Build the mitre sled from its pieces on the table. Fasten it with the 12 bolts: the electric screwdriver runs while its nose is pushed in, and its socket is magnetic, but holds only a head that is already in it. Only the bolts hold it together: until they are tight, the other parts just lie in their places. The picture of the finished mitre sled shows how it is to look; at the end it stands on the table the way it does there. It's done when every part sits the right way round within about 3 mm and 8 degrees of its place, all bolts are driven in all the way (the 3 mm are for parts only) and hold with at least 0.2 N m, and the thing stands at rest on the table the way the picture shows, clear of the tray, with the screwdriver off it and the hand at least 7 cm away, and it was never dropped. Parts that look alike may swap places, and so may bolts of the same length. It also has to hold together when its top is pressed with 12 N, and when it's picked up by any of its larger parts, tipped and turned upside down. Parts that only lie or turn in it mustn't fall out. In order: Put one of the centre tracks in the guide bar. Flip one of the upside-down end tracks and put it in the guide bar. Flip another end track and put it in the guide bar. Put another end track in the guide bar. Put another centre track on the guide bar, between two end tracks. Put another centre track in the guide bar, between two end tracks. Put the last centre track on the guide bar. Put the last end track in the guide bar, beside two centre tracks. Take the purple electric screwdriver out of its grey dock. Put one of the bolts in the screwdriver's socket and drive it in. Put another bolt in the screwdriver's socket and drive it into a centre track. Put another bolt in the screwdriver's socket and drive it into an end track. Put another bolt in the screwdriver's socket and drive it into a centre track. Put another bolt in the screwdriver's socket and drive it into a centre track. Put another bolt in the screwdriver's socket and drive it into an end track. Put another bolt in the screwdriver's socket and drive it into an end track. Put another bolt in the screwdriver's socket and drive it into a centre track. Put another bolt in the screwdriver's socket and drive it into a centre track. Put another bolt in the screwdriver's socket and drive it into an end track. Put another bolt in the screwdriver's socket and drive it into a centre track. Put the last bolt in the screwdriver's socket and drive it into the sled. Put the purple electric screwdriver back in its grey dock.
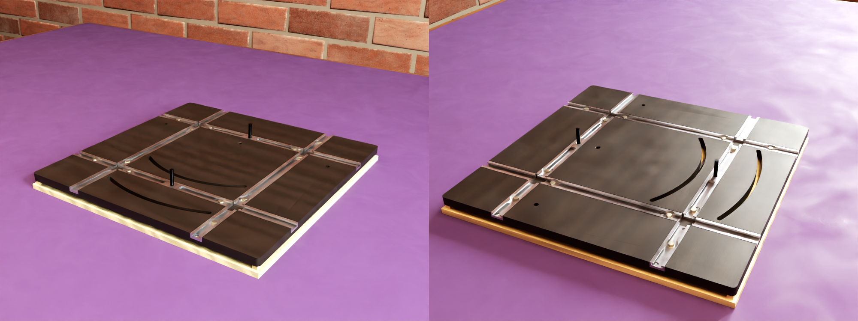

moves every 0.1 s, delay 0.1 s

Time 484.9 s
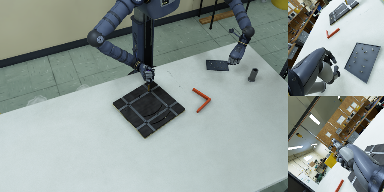C550 R520789535595487471469482407000t567595580i522535569m505530560r489527556l472541572e434745556 L641823590500600500561500579001t517465606i518441608m507456574r490460566l479461560e643759683

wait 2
R499501501
R497503502
R497503503
hold
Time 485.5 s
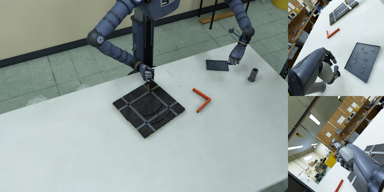C550 R519790535595487471469482407000t567595580i522535569m505530560r489527556l472541572e434745556 L641823590500600500561500579001t517465606i518441608m507456574r490460566l479461560e643759683

hold
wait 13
R500500500
R500501500e504500497
R500502500
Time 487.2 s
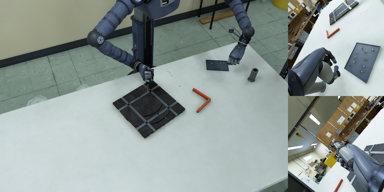C550 R519790536595487471469482407000t567595580i522535569m505530560r489527556l472541572e434746556 L641823590500600500561500579001t517465606i518441608m507456574r490460566l479461560e643759683

R501503500
R500503500
R500502500
hold
